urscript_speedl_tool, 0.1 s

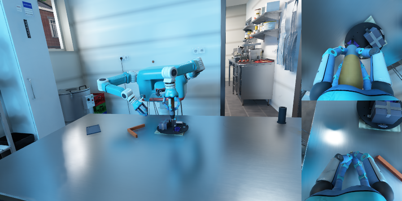R -72 422 1264, 63 75 -22, -71 44 -55, 0, tips 0 -3 123, 6 0 122, 0 6 123, -8 0 121. L 99 315 1007, 1 100 1, -95 1 32, 27, tips 0 22 122, 19 0 122, 0 -18 122, -18 0 122. Base. Camera 483, -2 24 97, 100 9 0

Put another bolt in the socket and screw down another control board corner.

speedl(in_tool([0.000, 0.000, 0.000, 0.00, 0.00, 0.00]), a=5) # right
rq_move(255) # right
set_thumb([0.000, 0.000, 0.000]) # right
set_index([0.000, 0.000, 0.000]) # right
set_middle([0.000, 0.000, 0.000]) # right
set_ring([0.000, 0.000, 0.000]) # right
speedl(in_tool([0.004, 0.005, -0.053, 0.00, 0.00, 0.00]), a=5) # left
rq_move(231) # left
set_thumb([0.000, 0.000, 0.000]) # left
set_index([0.000, 0.000, 0.000]) # left
set_middle([0.000, 0.000, 0.000]) # left
set_ring([0.000, 0.000, 0.000]) # left
set_base([0.000, 0.000, 0.00])
